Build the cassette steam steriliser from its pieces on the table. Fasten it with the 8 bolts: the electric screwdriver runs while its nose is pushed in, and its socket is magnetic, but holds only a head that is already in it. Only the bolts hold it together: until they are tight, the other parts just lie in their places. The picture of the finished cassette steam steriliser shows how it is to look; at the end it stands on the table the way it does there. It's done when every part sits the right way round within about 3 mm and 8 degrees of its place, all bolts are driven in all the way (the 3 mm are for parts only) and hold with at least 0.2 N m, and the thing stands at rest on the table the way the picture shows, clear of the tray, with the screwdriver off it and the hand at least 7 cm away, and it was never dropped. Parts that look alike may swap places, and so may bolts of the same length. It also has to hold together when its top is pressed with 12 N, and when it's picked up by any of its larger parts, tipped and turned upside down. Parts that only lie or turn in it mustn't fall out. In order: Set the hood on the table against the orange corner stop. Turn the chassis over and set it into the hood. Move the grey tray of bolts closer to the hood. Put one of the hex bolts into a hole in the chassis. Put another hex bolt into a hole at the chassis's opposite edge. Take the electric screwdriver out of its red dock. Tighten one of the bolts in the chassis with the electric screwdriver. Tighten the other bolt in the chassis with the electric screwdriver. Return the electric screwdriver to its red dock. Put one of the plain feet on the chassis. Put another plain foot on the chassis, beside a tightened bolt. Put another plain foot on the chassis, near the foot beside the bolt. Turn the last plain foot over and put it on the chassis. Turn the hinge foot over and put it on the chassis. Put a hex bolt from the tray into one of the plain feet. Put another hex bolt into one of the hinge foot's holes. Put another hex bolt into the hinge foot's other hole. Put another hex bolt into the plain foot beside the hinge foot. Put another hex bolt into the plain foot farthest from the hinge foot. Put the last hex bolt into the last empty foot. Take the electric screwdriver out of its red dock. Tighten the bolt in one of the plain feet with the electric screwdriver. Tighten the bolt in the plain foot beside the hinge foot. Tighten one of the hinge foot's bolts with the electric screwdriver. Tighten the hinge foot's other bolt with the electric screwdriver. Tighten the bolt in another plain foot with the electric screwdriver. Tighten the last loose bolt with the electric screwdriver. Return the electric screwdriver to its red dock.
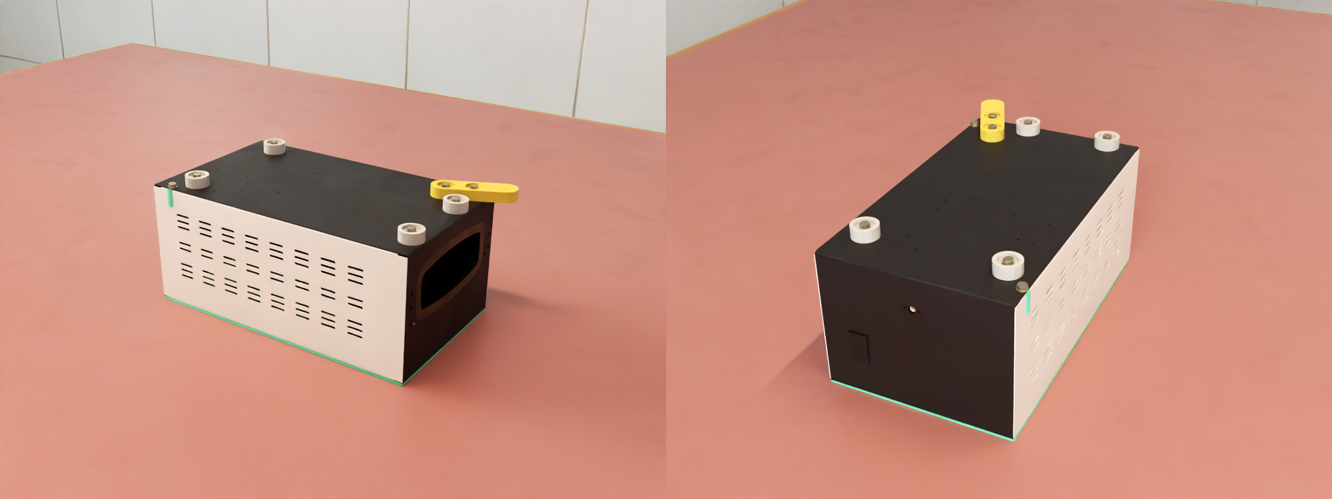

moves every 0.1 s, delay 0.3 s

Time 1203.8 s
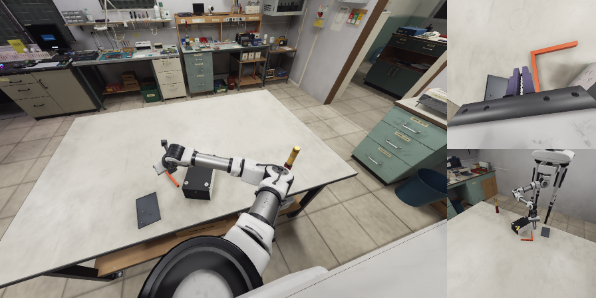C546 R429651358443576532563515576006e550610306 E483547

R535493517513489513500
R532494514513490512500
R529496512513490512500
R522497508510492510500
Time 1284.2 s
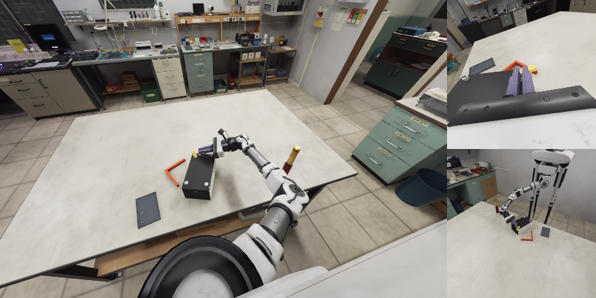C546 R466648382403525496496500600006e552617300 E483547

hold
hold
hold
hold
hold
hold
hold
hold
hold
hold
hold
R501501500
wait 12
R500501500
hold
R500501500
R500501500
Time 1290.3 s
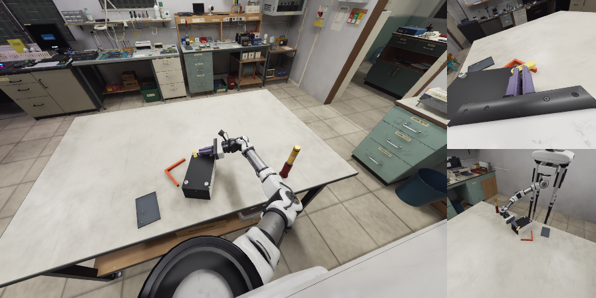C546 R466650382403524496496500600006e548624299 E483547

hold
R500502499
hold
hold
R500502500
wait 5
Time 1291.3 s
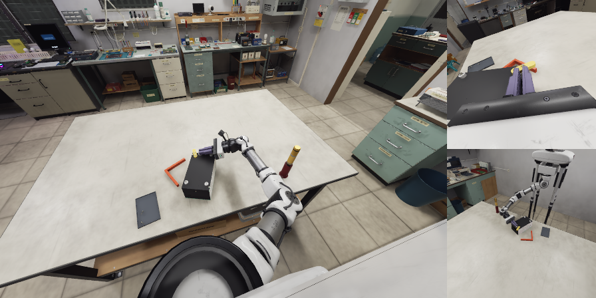C546 R466650382403524496496500600006e549624299 E483547

Re487519495
hold
hold
hold
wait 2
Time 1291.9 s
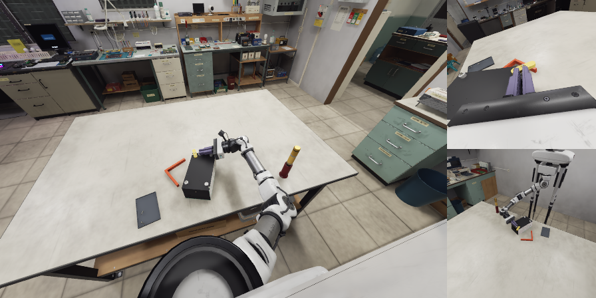C546 R466651382403524496496500600006e545629297 E483547

R500502500500500499517
hold
R500501500
hold
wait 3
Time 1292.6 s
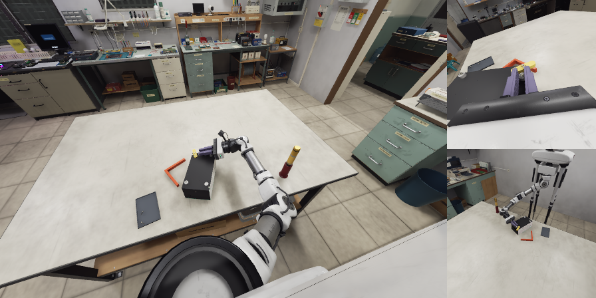C546 R466651382403525496496500600023e545629297 E483547

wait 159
R500498500
R500496500
R500493500
R500491498499501500500
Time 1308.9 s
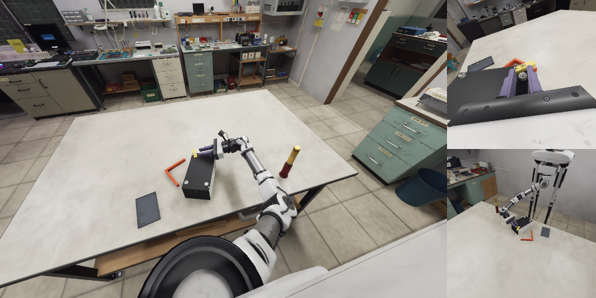C546 R466651382403525496496500600023e546629297 E483547

R502489495498503499500
R502489489495506496487
R499492481491510493500
R494496474488514491500
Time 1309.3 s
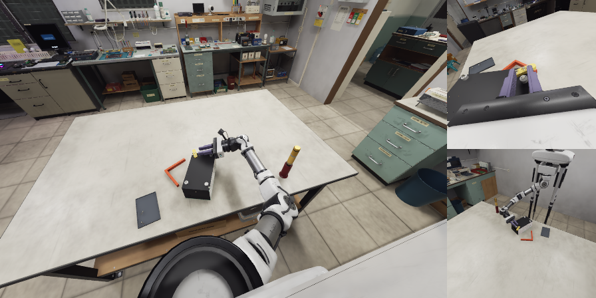C546 R466648381403525497497501600023e548628295 E483547

R485500469485518489500
R478503466484519488500
R474504467484519488500
R473504470484518489500
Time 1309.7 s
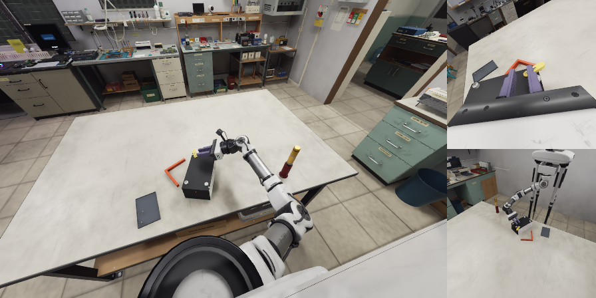C546 R465645373407537509516514598019e559625284 E483547

R474505473485517490500
R475506474486516491500e501461524
R474506474486516490500e491482523
R472506473485517489500
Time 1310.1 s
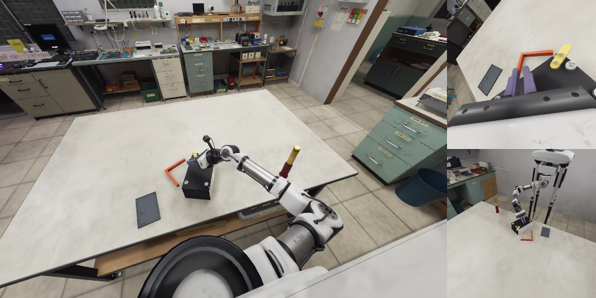C546 R453647359420555523545530584010e568605287 E483547

R469507473484519488500
R468509472484521488500
R468509471484522487500
R468511469483522487500
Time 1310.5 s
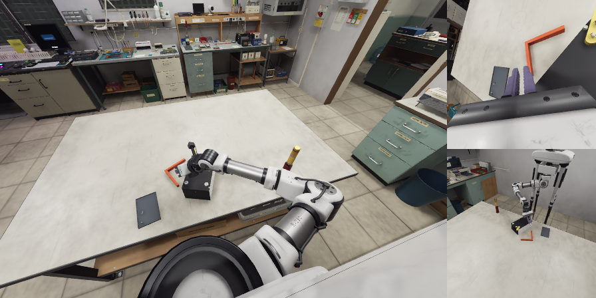C546 R442650347436572527568537563010e561602299 E483547

R467512468482521487500
R467514468482521487500
R467516468483521487500
R467519468483521487500
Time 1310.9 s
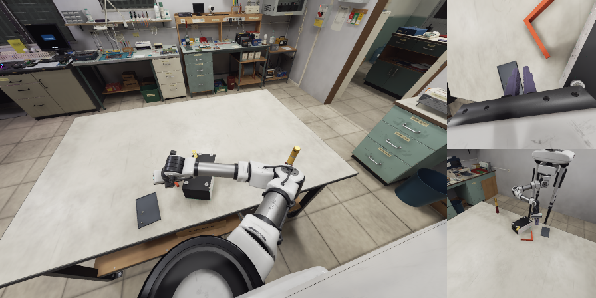C546 R426655333462590522592532524010e538607316 E483547

R469520469483520487500
R474521471485518488500
R479519476487516490500
R486515483491511494500
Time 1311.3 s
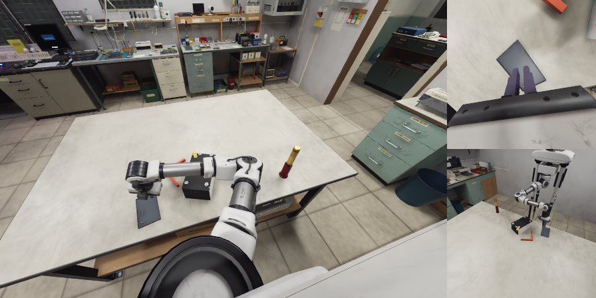C546 R413662321483598508598518492010e510612325 E483547

R492510490494507496500
R497505496
hold
hold
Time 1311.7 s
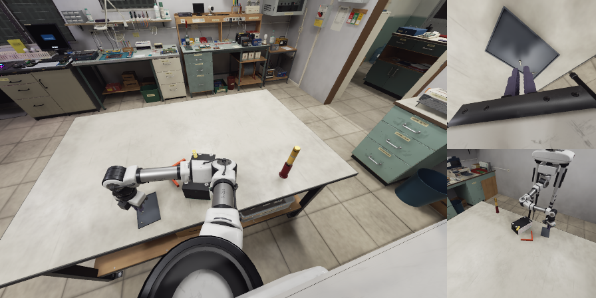C546 R405669311497600493595501470010e497616325 E483547

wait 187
R500501501
R501504504500501500500
R502508507
R502512510500501500500
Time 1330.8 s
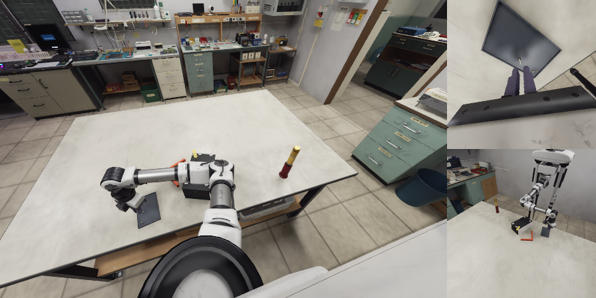C546 R405670311497600492595500469010e497616324 E483547

R502514510
R502515506
R501513503500501500500
R500509501
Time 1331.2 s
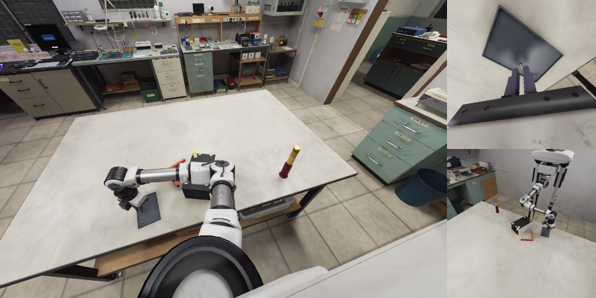C546 R406674314497600492595500468010e498618324 E483547

R500506501
R500504500
R500502500
hold
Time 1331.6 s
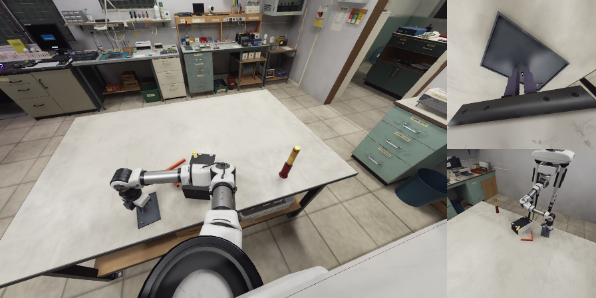C546 R406679316497600492594500467010e499619323 E483547

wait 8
R500502500500500500490
hold
hold
hold
hold
hold
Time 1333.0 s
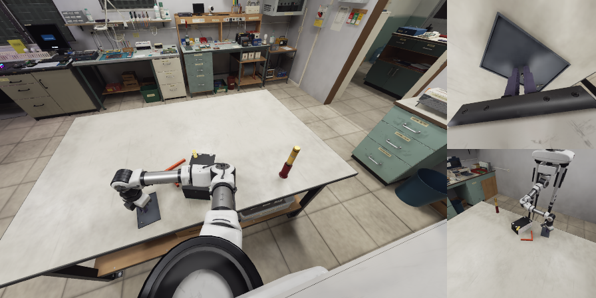C546 R406679316497600492594500467008e498619323 E483547

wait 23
R500501500
R500499500
R500495500
R500491500500499501500
R502484502502497502500
R504478504505494503500
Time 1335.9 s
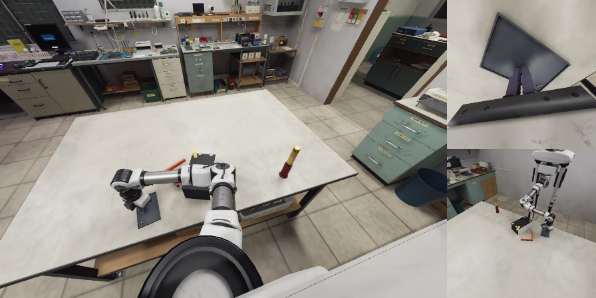C546 R406678316497600492594500467006e499619323 E483547

R507471506508490506500
R512465509512486509500
R518462512515482511500
R522462514516480512500
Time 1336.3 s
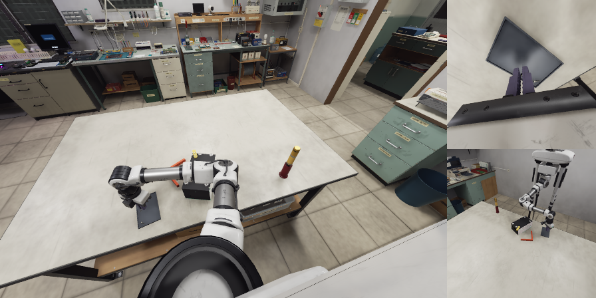C546 R408669317492600499597508476006e503614325 E483547

R526465515516480512500
R530468515517480512500
R534472515517480512500
R536475515517480513500
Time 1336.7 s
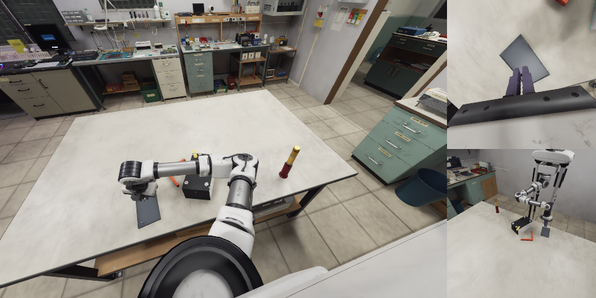C546 R417653323472595517596527508006e523606324 E483547

R538479514516479513500
R540482512517479512500
R541485510517479512500
R541489507516479512500
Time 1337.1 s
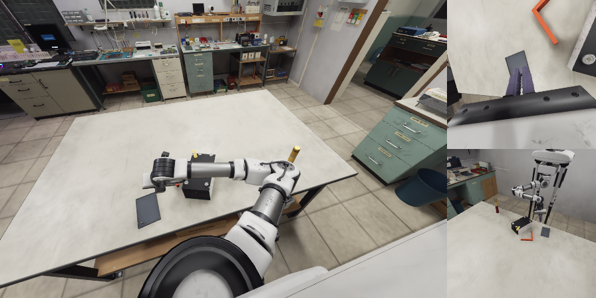C546 R433642329449581527582537543006e552603307 E483547

R538492505514482512500e540475441
R534494504513485510500
R531495503512486509500
R532497501512485509500e509531450
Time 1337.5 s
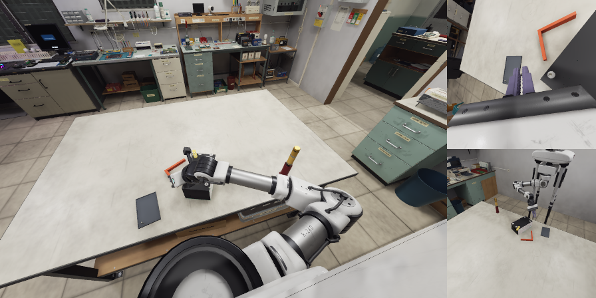C546 R450636332428564526558536573006e575596280 E483547

R533499498513484509500e498560445
R533501496514483510500
R533507494515481511500
R531514492516480512500
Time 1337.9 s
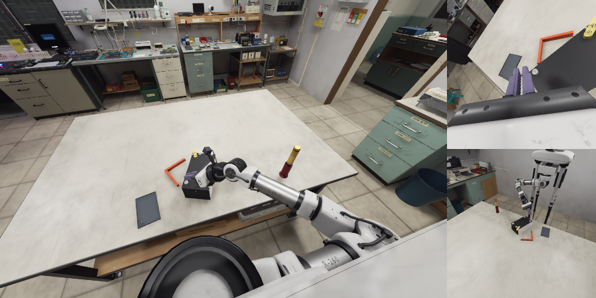C546 R464634333415549520537527589006e579605258 E483547

R523519492516481511500
R514521493513483509500
R505518495509488506500
R499513497505492503500
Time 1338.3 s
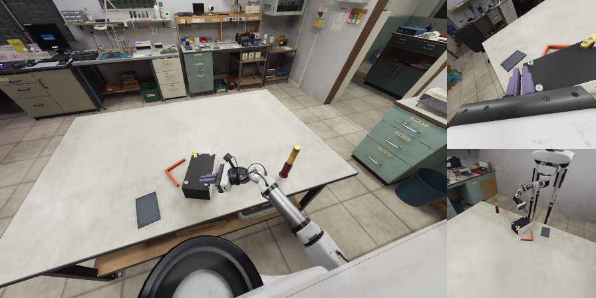C546 R477640330405531506509509599006e571626245 E483547

R498507499502496501500
R499502500
hold
hold
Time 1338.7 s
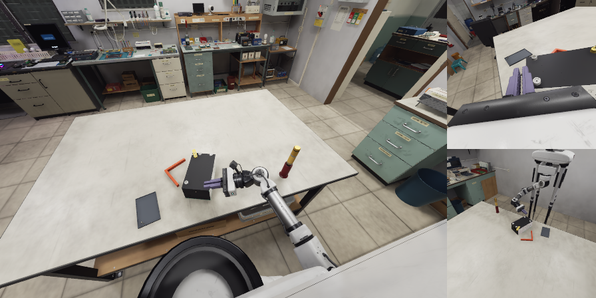C546 R478645329403525496496500600006e567632247 E483547

hold
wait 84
R500501502
R500501506
R500502511
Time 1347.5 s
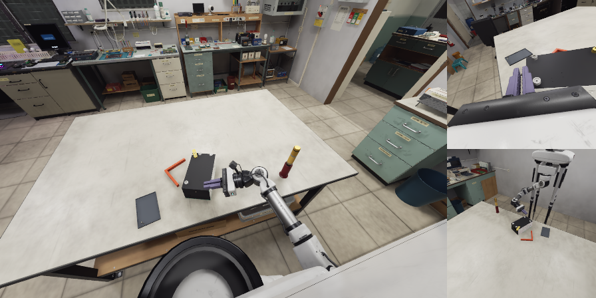C546 R478645329403525496496500600006e567632247 E483547

R500503514
R500504513
R500505510
R500505505
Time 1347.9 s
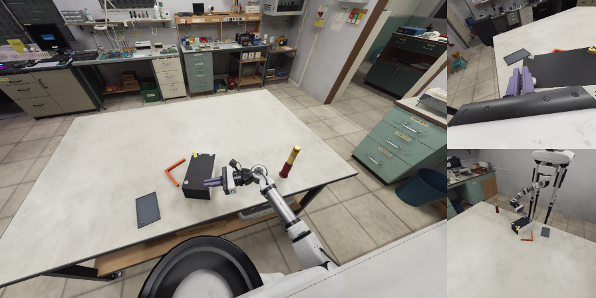C546 R478646333403525496496500600006e566632251 E483547

R500504502
hold
R500501500
hold
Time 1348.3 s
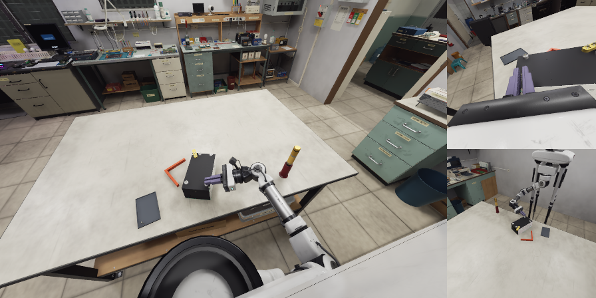C546 R478648336403525496496500600006e566632253 E483547

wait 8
R500501500
hold
hold
R500501500
hold
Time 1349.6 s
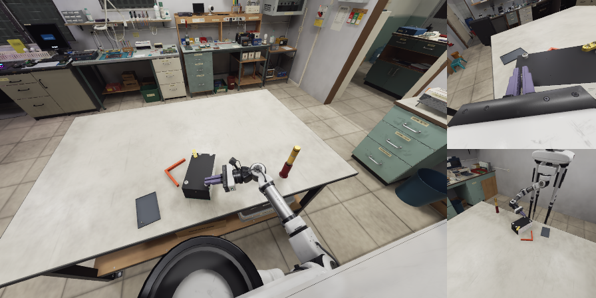C546 R478648336403525496496500600006e566633253 E483547

hold
R500501500
hold
hold
hold
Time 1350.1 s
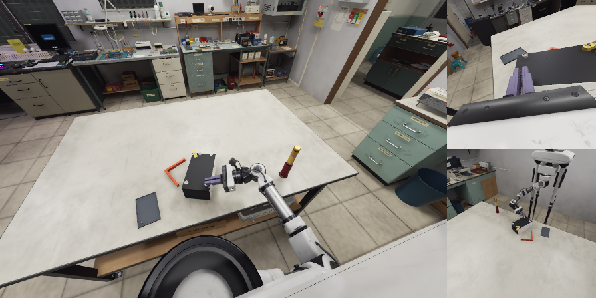C546 R478649336403525496496500600006e565633253 E483547

R500501500
hold
R500501500
hold
R500501500
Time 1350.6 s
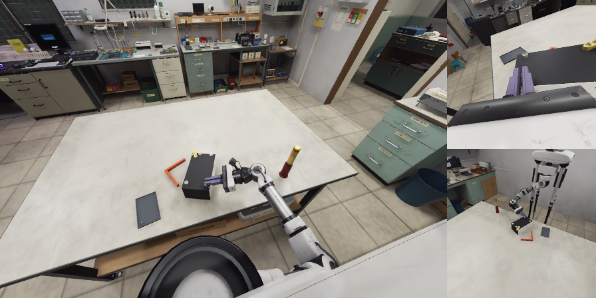C546 R478649336403525496496500600006e565633253 E483547

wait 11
R500501499
R500502499
hold
R500501500
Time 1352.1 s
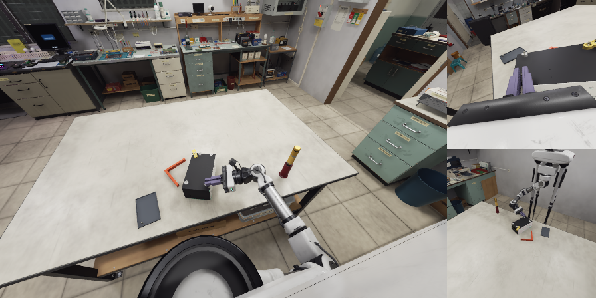C546 R478650336403525496496500600006e565633253 E483547

R501501500
hold
R500501501
hold
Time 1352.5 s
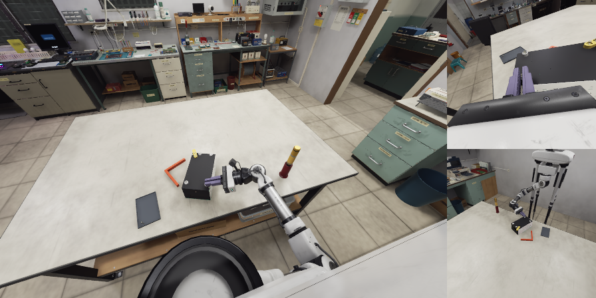C546 R478650336403525496496500600006e565633253 E483547

hold
R499501500
hold
hold
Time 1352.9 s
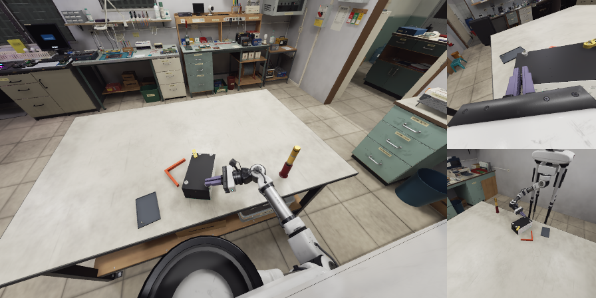C546 R479650336403524496496500600006e565633253 E483547

R500501499
hold
R501501499500500500500
hold
R500501499
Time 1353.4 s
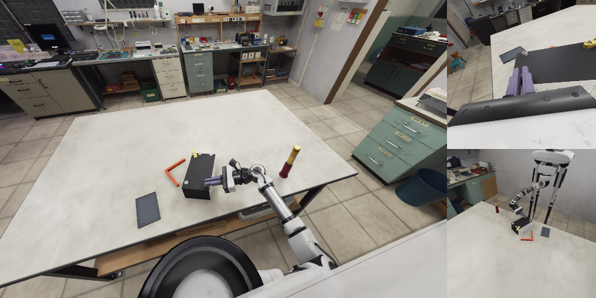C546 R478650336403525496496500600006e565634253 E483547

hold
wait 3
Re505493503
hold
hold
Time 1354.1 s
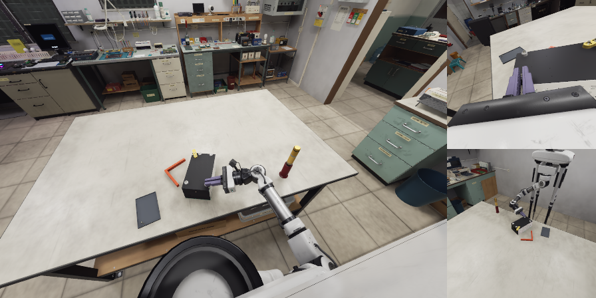C546 R478650336403524497496500600006e565634252 E483547

hold
R500501500500500500517
hold
R500500500
hold
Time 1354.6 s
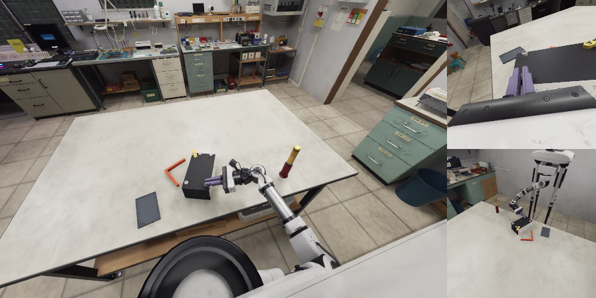C546 R478650336403524497496500600006e566632253 E483547

hold
hold
hold
hold
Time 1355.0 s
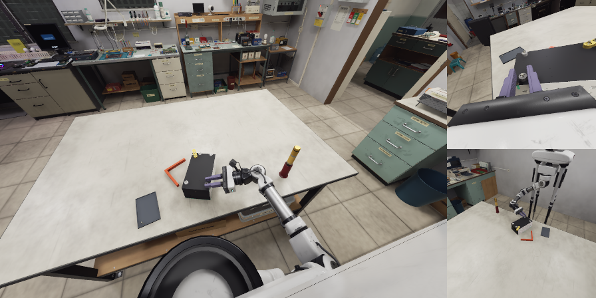C546 R478650336403524496496500600023e566632253 E483547

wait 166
R500499500
R500498500
R500495500
R500492500
R497490499499501498500
R491489499498502496487
R481491499496504492500
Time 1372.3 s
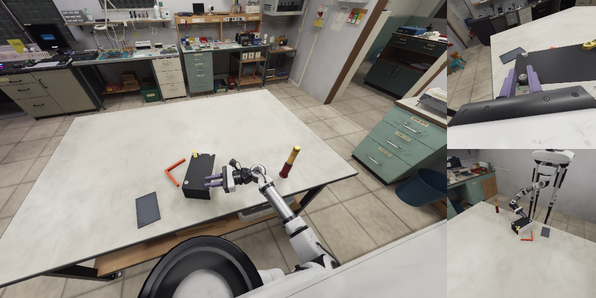C546 R478649336403524497496500600023e566631253 E483547

R470495498494508488500
R461499495493511484500
R456502492492512481500
R456504490491512481500e511440553
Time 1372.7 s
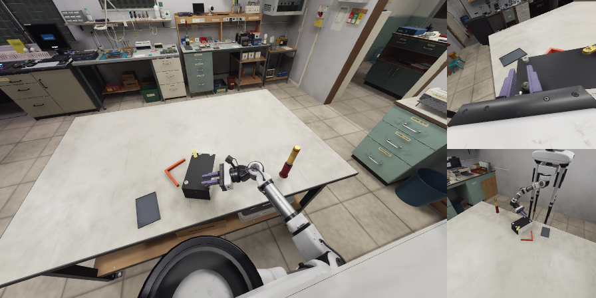C546 R472645336406533500501504600023e571624256 E483547

R460506488492512482500e500441558
R463507485493511483500e487465554
R463508482492511482500e475492553
R462510480491513481500
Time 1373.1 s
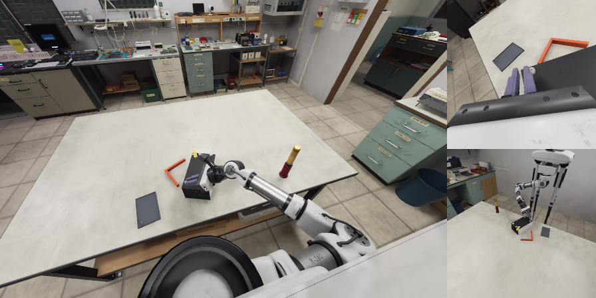C546 R454646332419557509521514597010e575601277 E483547

R462510478491514480500
R463512475491514480500
R465514472491514480500e427495563
R466517470491514479500
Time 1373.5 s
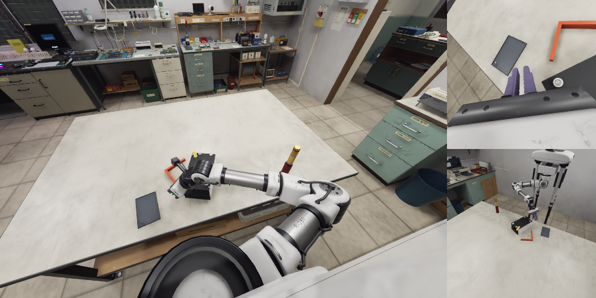C546 R436650322443581513543516589010e559599302 E483547

R470520469491514479500
R473523468490513480500
R479526470491512481500
R484526475493510484500
